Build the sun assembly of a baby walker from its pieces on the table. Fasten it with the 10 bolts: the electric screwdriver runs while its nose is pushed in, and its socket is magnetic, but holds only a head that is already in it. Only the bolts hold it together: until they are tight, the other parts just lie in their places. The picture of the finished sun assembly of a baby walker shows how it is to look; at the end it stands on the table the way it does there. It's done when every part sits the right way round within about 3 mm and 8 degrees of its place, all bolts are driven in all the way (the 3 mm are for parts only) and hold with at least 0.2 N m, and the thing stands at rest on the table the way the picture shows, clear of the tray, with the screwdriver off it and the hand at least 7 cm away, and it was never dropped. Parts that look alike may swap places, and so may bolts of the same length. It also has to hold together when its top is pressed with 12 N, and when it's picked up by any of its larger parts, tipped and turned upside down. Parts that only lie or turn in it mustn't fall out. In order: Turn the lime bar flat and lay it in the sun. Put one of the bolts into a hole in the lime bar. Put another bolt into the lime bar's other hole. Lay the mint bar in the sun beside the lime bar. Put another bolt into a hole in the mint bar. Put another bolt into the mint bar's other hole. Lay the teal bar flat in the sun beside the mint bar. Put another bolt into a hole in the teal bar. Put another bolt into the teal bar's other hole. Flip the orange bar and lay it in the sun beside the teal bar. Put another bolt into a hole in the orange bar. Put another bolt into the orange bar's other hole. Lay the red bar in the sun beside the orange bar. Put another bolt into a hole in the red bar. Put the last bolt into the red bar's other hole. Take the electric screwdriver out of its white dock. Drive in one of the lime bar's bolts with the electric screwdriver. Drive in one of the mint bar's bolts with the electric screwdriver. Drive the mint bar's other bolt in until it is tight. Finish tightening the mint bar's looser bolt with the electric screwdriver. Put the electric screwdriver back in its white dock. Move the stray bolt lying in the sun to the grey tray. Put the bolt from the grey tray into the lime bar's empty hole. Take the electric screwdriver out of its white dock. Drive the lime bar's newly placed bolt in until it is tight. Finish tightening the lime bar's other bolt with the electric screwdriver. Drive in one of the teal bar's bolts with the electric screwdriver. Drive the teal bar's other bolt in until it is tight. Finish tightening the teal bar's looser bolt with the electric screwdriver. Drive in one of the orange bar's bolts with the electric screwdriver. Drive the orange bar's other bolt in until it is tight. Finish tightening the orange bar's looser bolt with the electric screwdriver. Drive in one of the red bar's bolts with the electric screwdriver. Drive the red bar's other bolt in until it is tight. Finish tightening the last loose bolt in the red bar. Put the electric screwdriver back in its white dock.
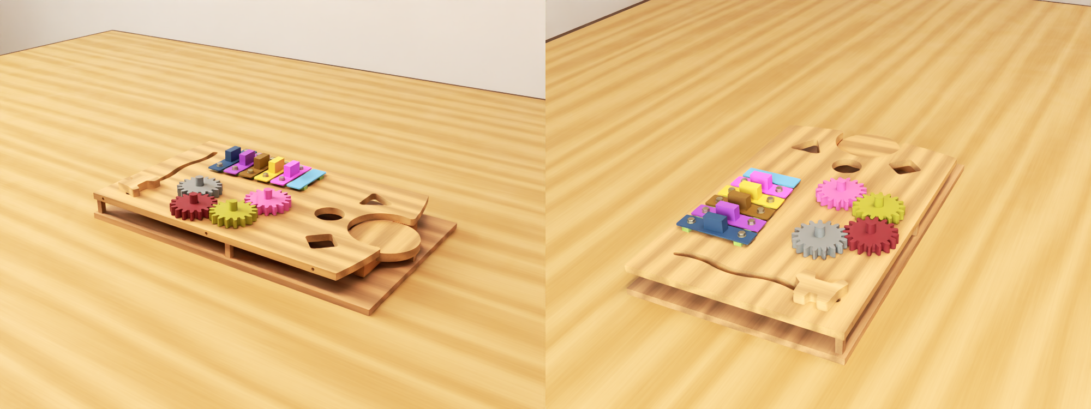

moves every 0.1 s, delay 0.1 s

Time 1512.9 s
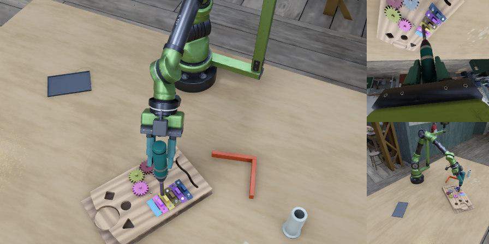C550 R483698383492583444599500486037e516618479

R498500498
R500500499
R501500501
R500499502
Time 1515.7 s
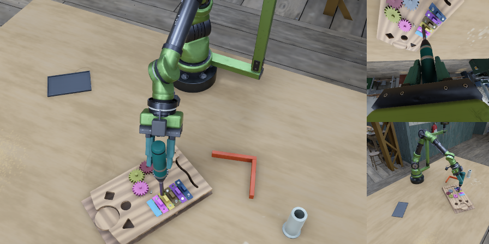C550 R483698383493583444599499486037e516618479

hold
hold
hold
hold
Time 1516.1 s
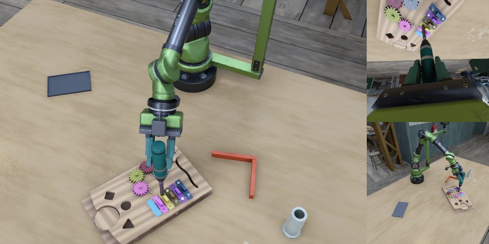C550 R483698383493583444599499486037e516618479

hold
hold
hold
hold
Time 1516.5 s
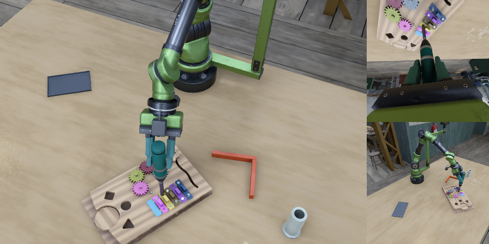C550 R483698383493583444599499486037e516618479

hold
hold
hold
hold
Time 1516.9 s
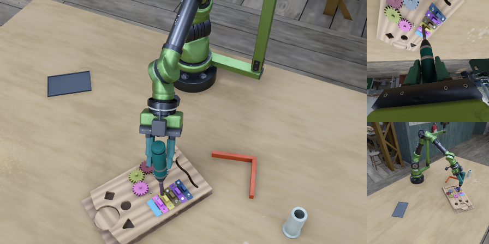C550 R483698383493583444599499486037e516618479

hold
hold
hold
hold
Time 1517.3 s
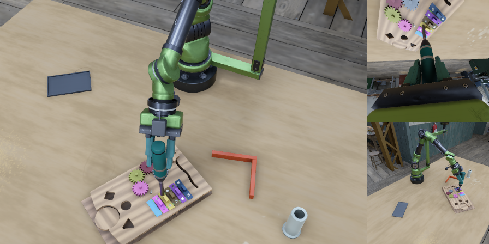C550 R483698383493583444599499486037e516618479

hold
hold
hold
hold
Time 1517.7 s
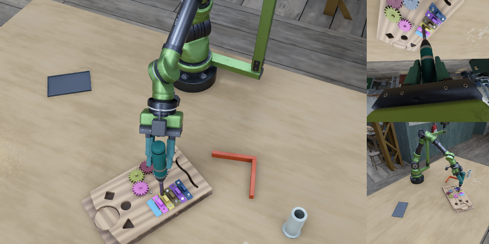C550 R483698383493583444599499486037e516618479

hold
hold
hold
hold
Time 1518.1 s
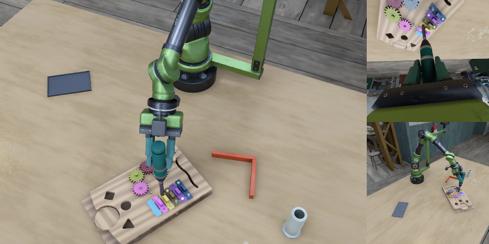C550 R483698383493583444599499486037e516618479

hold
hold
hold
hold
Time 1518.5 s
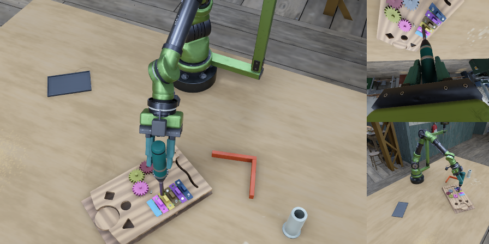C550 R483698383493583444599499486037e516618479

R500501501
R500503501
R500504501
R500505501
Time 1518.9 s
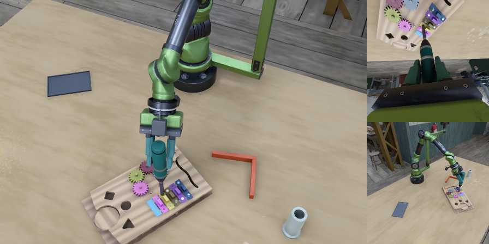C550 R483698383493583444599499486037e516617479

R500505502
R500505502
R500505501
R500506501
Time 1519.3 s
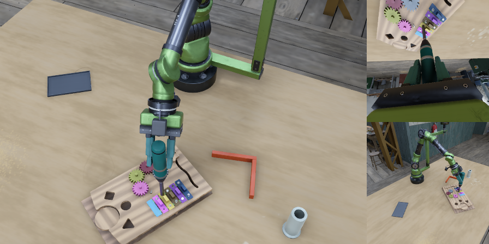C550 R483699383493582443599499486037e516617480

R500506501
R500506501
R500506501
hold
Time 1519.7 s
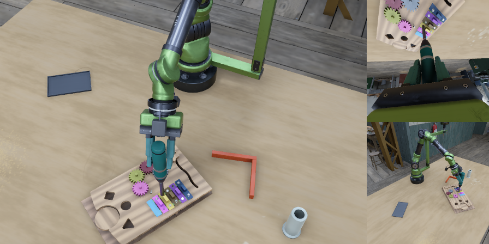C550 R483699383493582443599499486037e516617480

R500507501
hold
hold
hold
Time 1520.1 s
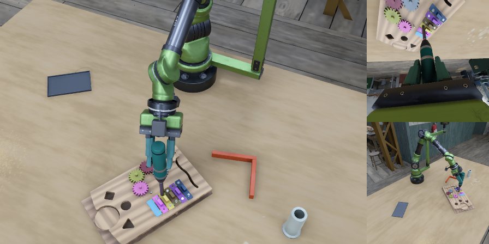C550 R483699383493582443599499486037e516617479

hold
hold
hold
hold
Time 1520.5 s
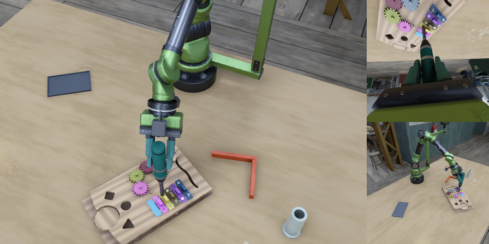C550 R483699383493582443599499486037e516617479

hold
R500506501
hold
hold
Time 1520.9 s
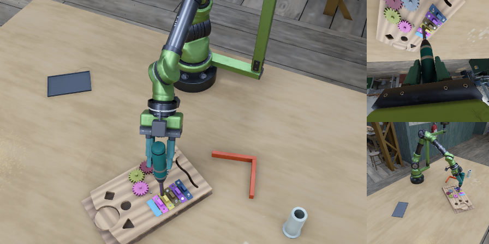C550 R483700383493582443599499486037e516617479

hold
hold
hold
hold
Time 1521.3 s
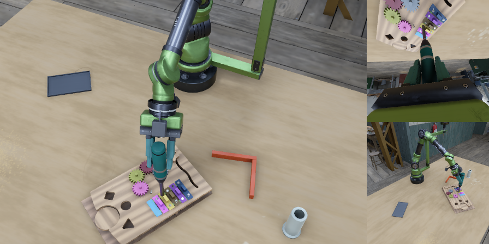C550 R483700383493582443599499486037e516618479

hold
hold
hold
hold
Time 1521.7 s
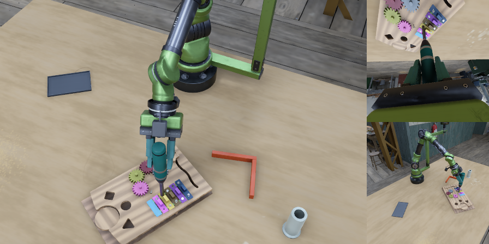C550 R483700383493582444599499487037e515618479

R500505501
hold
hold
hold
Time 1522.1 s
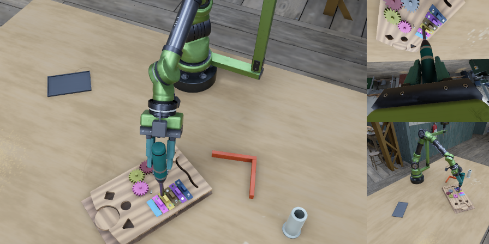C550 R483700383493582444599499486037e516618479

hold
hold
hold
hold
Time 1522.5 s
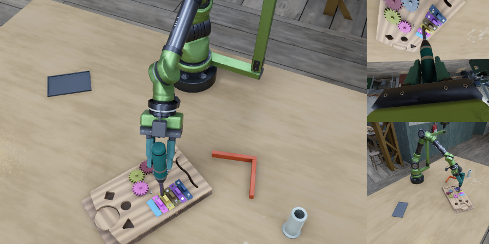C550 R483700383493582444599499486037e516618479

hold
hold
hold
hold
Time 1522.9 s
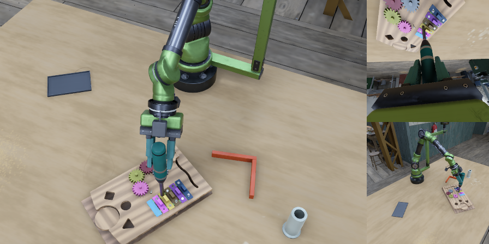C550 R483700383493582444599499486037e516618479

hold
hold
hold
hold
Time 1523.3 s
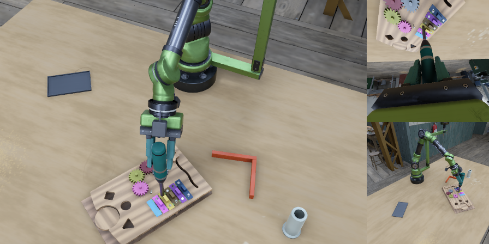C550 R483700383493582444599499486037e516618479

hold
hold
hold
hold
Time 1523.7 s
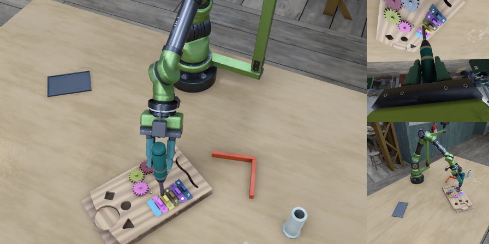C550 R483700383493582444599499486037e516618479

hold
hold
hold
hold
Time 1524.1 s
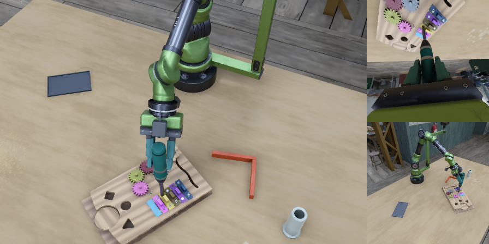C550 R483700383493582444599499486037e516618479

hold
hold
hold
hold
